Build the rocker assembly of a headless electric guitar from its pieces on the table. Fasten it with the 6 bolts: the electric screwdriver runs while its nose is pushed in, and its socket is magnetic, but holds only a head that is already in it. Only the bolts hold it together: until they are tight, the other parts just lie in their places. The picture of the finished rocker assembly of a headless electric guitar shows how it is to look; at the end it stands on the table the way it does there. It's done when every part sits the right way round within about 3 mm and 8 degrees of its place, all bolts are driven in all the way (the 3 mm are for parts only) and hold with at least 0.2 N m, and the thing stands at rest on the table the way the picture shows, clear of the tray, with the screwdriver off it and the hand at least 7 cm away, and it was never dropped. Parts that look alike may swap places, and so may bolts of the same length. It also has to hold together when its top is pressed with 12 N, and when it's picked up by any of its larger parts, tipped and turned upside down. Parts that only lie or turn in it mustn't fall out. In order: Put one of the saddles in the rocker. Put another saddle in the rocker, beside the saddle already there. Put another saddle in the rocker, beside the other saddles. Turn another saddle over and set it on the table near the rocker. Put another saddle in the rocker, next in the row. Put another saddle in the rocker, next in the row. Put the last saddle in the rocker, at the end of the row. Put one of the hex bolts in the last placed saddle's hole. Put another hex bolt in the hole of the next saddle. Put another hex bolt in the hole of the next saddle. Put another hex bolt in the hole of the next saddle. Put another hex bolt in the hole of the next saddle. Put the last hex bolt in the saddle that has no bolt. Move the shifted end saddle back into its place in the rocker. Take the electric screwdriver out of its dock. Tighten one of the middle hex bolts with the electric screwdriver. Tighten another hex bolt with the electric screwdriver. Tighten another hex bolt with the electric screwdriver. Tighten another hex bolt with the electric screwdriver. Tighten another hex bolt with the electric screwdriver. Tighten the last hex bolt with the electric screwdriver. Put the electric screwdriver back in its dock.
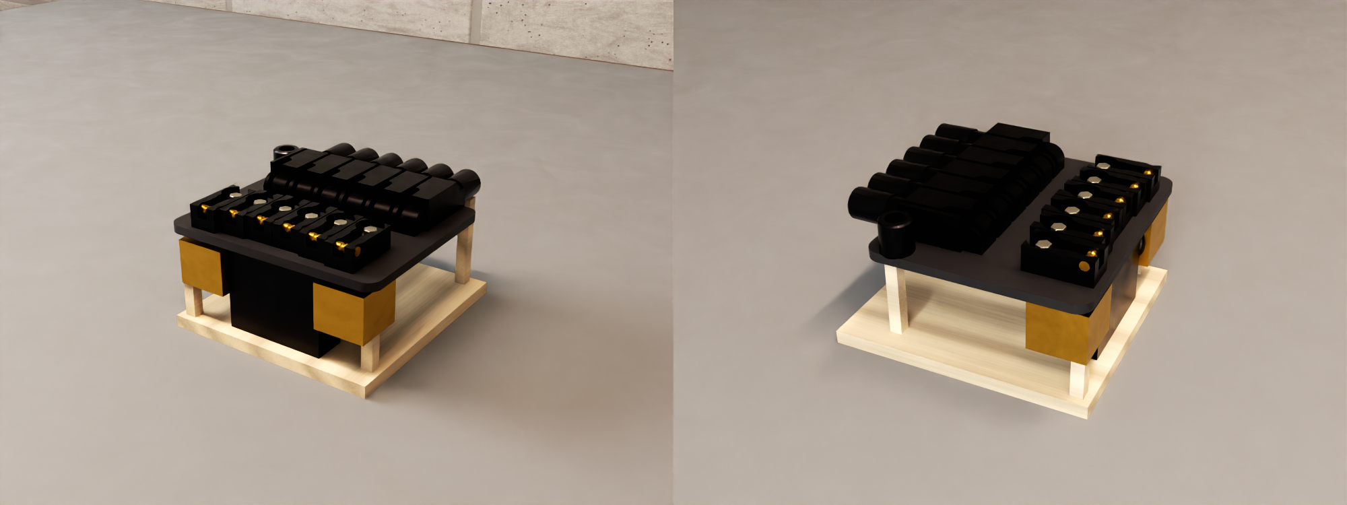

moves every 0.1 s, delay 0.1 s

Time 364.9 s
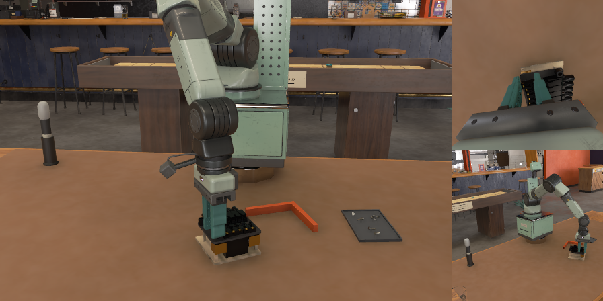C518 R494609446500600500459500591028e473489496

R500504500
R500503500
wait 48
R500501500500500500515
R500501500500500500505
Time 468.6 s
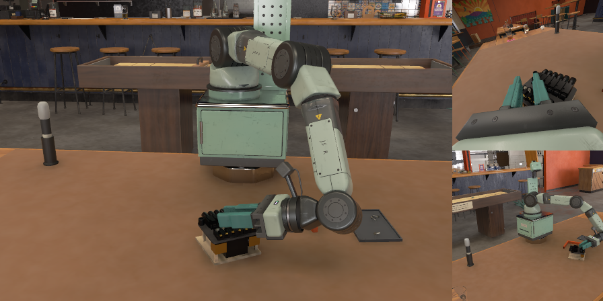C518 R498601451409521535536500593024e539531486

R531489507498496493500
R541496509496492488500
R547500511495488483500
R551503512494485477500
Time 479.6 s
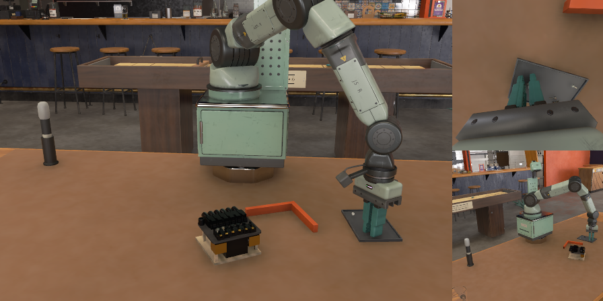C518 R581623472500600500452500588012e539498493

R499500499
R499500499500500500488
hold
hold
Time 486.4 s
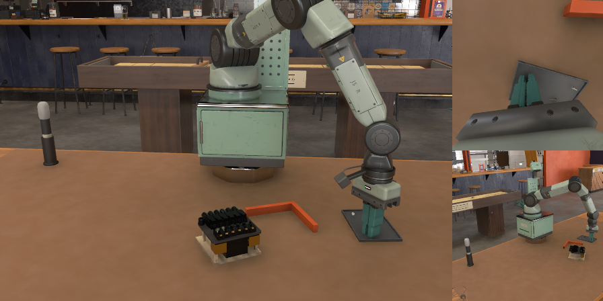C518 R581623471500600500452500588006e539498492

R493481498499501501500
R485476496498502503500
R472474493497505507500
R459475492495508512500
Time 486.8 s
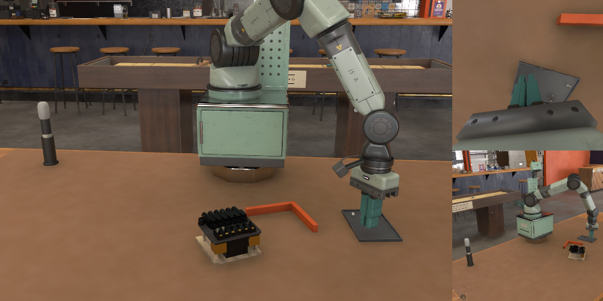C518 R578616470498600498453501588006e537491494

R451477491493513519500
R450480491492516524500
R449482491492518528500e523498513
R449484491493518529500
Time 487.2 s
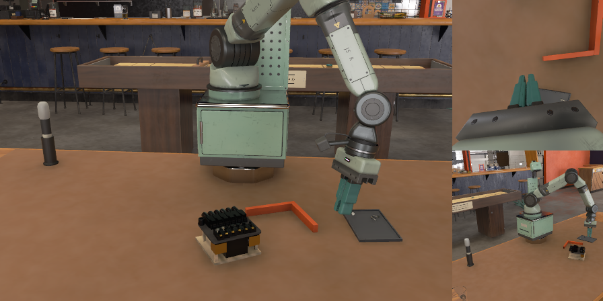C518 R557606466470595492471499596006e542482502

R450485490495519530500
R452486490496519531500
R451486490499519532500
R452487490501519531500
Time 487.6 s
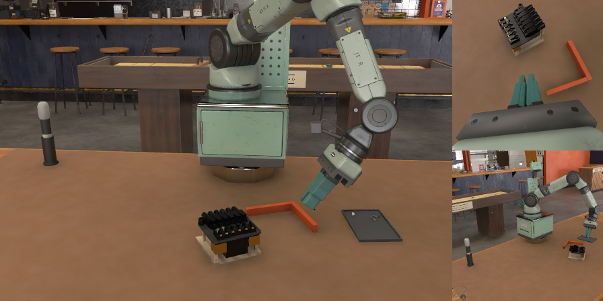C518 R540600463437578497494500600006e548488501

R453488489503519530500
R454489488505518529500
R455493487506515525500
R457497487505512520500
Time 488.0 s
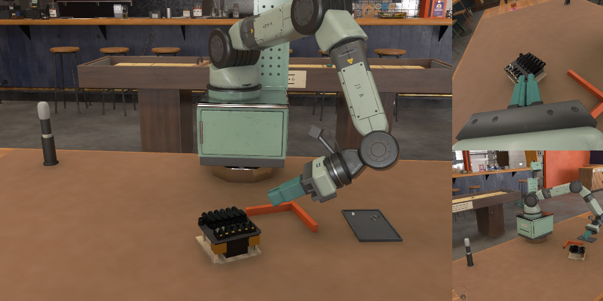C518 R520595458413545519521500598006e550506495

R461502489504509515500
R467506491503506510500
R475511493502503505500
R483514495501502503500
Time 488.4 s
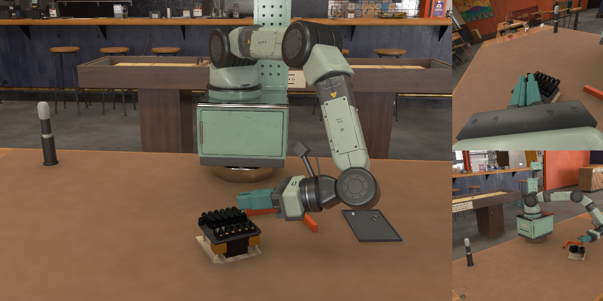C518 R505595454409524534535500594006e544523489

R492514498
R497511500
R500505500
hold
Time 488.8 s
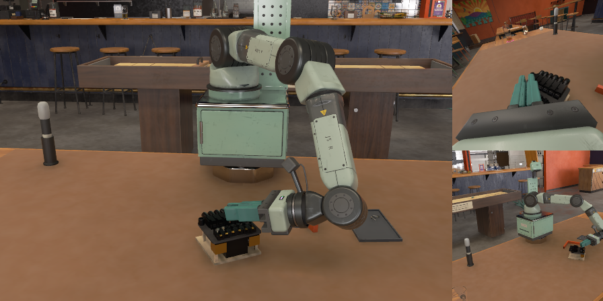C518 R500600452409521536537500593006e541530487

hold
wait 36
R500501500
R500502500
R501503500
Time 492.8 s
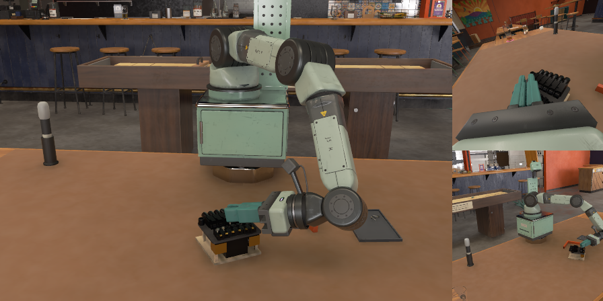C518 R500601452409521536537500593006e541530487

R501505501
R501506501
R500506501
R500504500
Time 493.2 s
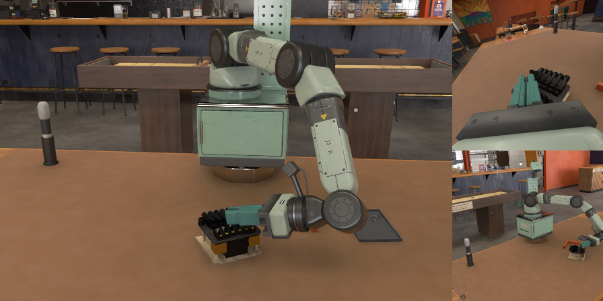C518 R500602453409521536537500593006e541532487

R500503500
R501502500
hold
R500501500
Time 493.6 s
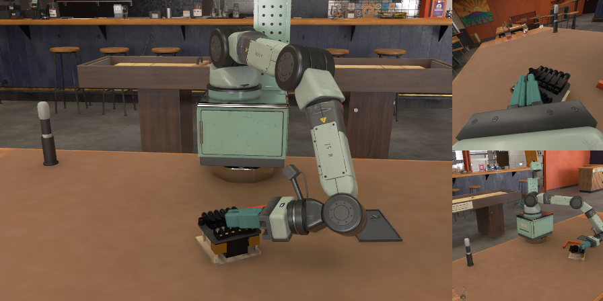C518 R501604453409521536537500593006e541533487

hold
hold
hold
hold
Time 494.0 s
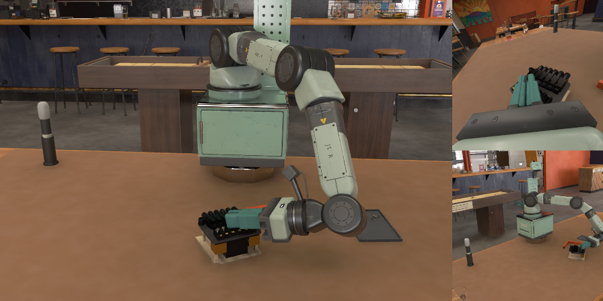C518 R501604453409521536537500593006e541533487

hold
hold
R500501500
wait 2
R500501500
hold
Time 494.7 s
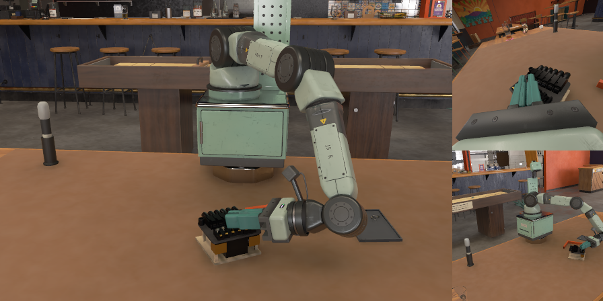C518 R501604453409521536537500593006e541534487

hold
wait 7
R499500500
hold
hold
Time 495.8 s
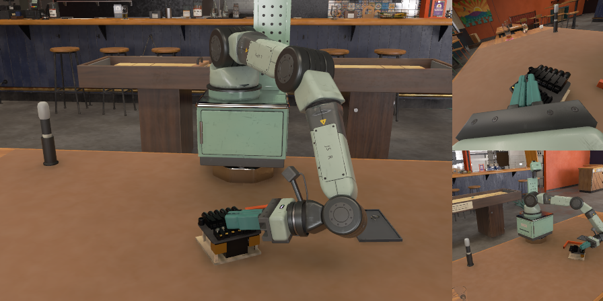C518 R500604453409521536537500593006e541534487

R499500499500500500515
hold
R500500500
hold
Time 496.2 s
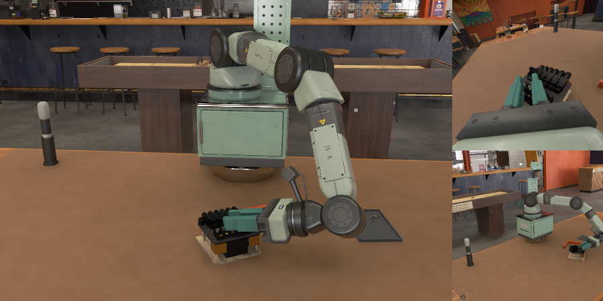C518 R500604452409521536537500593021e541534487

hold
hold
hold
hold
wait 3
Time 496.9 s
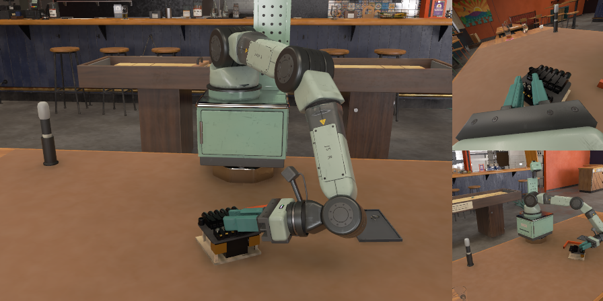C518 R500604452409521536537500593021e541534487

hold
hold
hold
hold
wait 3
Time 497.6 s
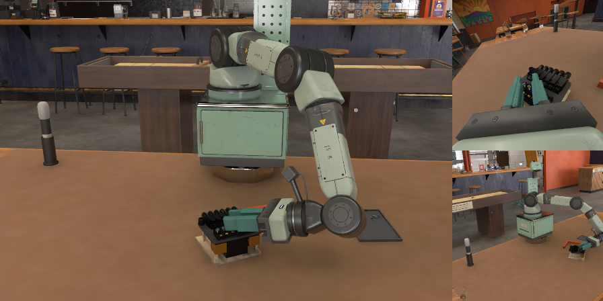C518 R500604452409521536537500593021e541534487

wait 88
R500499500500500500503
R500495500
R500490500
R504485502500499499500
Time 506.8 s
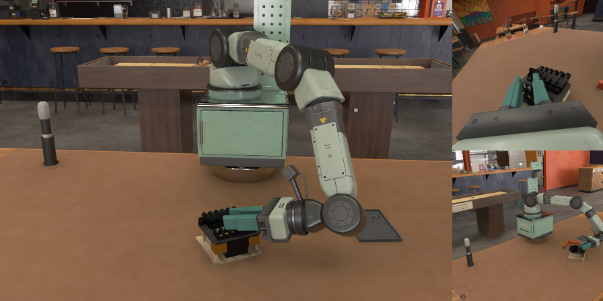C518 R500603453409521536537500593024e541533487

R509482505500498499500
R520486511499495496500
R529491516498491493500
R537497519497484488500
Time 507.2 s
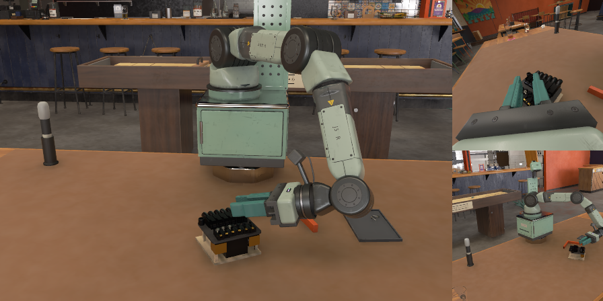C518 R506597456408525531532500595024e544524489

R539501521496478484500
R541504522497474479500
R540505522499472477500
R538506521502471476500
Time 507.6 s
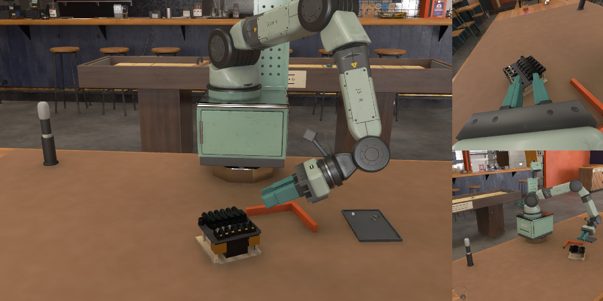C518 R521598464412547500500500600024e554502499

R539507521505469476500
R539508521507469476500
R539508522510470477500
R539508522513470479500
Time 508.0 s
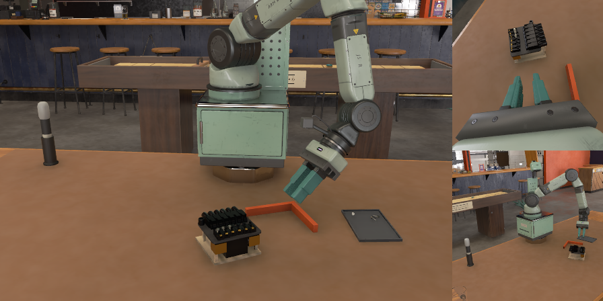C518 R537601473439574471457500590024e555483511

R540508522515469479500
R540509522517469481500
R539510522519469483500
R540512521520469486500
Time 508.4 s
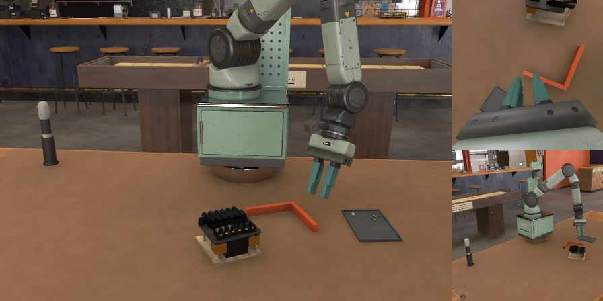C518 R553604482476593471423499564024e550473515

R540514521521470488500
R539515520518475491500
R536517518515481493500
R529519515510487496500
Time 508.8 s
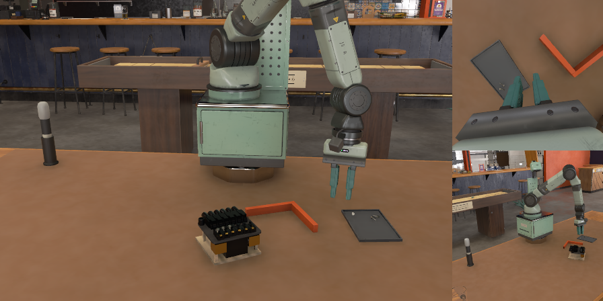C518 R569610491497600492404500529024e538476505

R520520510506493498500
R511518506
R505514502501499500500
R501508501
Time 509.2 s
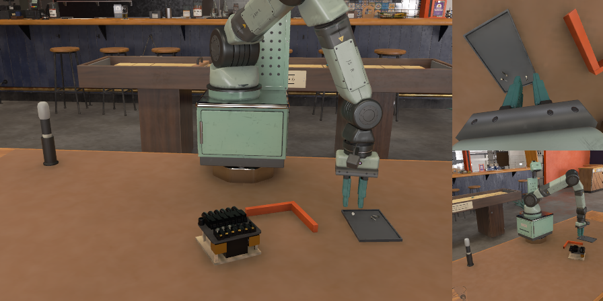C518 R577617495500600500402500520024e539486498

R500503500
hold
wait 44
R501501500500500500488
R502503500
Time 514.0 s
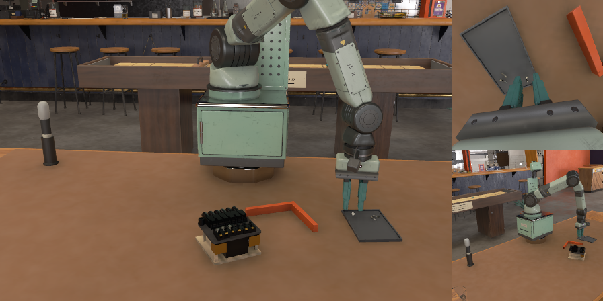C518 R577619495500600500402500519024e540487498

R502506501
R501508501
R500509501
R500507500
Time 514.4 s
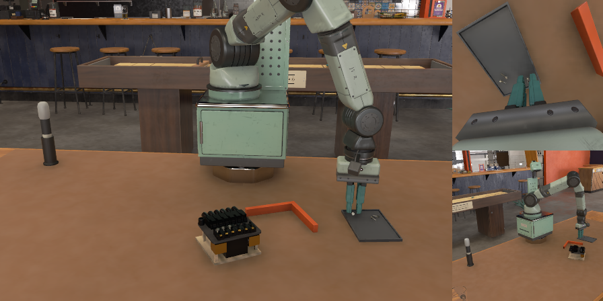C518 R577622495500600500402500520012e542490497

R500505500
R500503499
hold
hold
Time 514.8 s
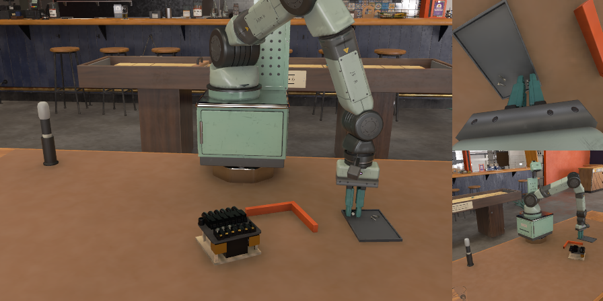C518 R577623495500600500402500519012e542491497

R500500500500500500488
hold
hold
hold
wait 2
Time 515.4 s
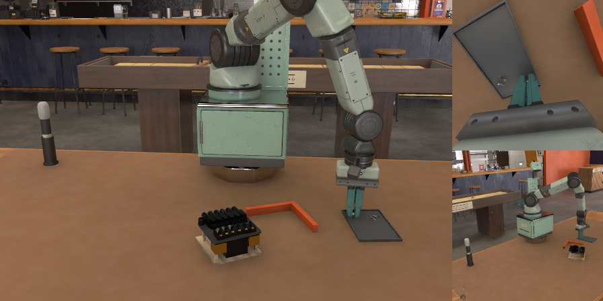C518 R577623495500600500402500519006e542491497

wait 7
R500499500
R500496500
R502494500
R506495500
R507499500
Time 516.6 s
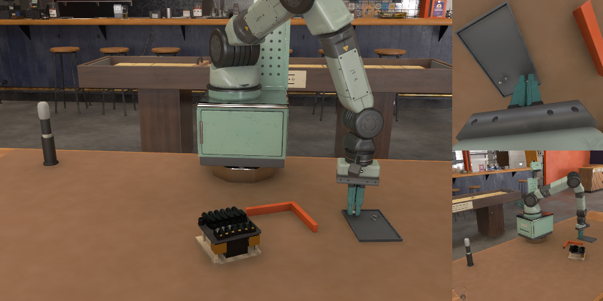C518 R578621495500600500402500519006e542490497

R505504500
R502506500
R500505500
hold
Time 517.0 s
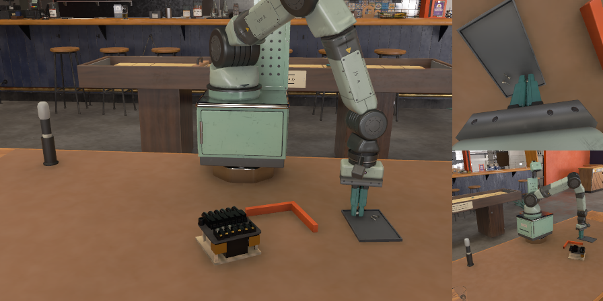C518 R580623495500600500402500520006e543491497

hold
R500500501500500500514
R500500501500500500506
hold
hold
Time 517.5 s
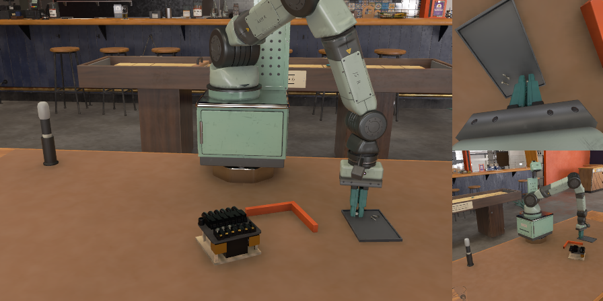C518 R580623495500600500402500520014e543491497

R500500499
R500500497
R499500495
R498500493
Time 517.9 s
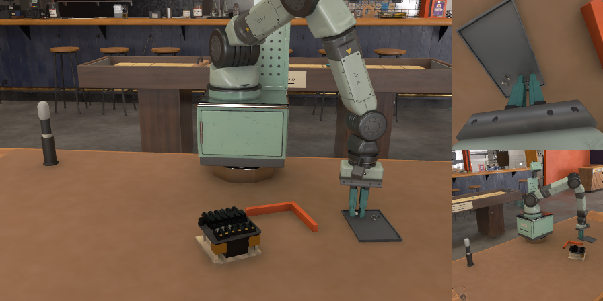C518 R580623495500600500402500519012e543492497

R498500493
R499500495
hold
R500500499
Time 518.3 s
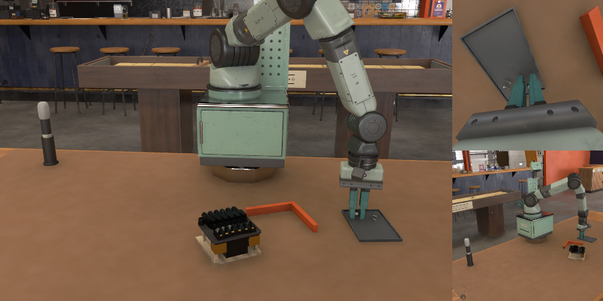C518 R579623492500600500402500520012e541492496

R500500499500500500488
hold
R500500500
hold
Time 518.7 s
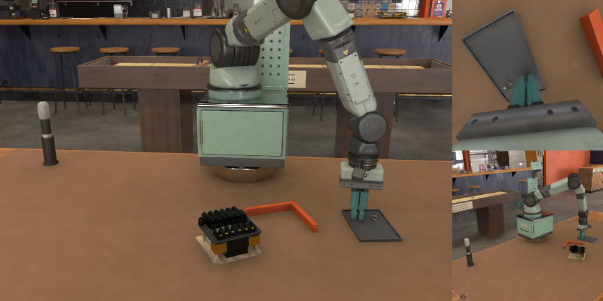C518 R579623492500600500402500520006e541492495

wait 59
R500498500
R500494500
R498488499
R494482497499501500500
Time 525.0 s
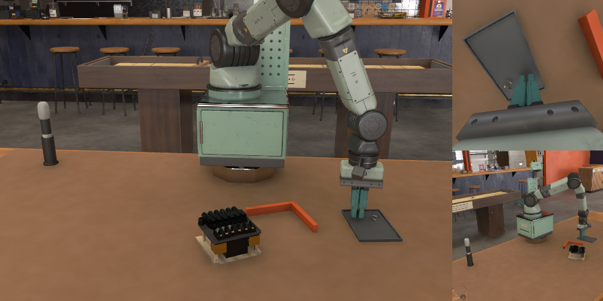C518 R579622492500600500402500520006e541492496

R487477493497504501500
R477476488494508502500
R467478483491513503500
R461481482486519505500
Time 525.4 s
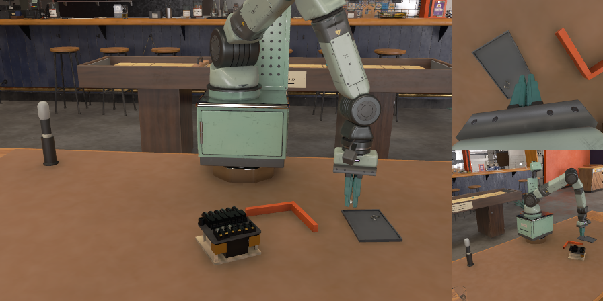C518 R572613488498600494404500527006e537483499

R459483482483524508500
R460483482481527511500e532485533
R460485483481529514500
R461487483482530516500
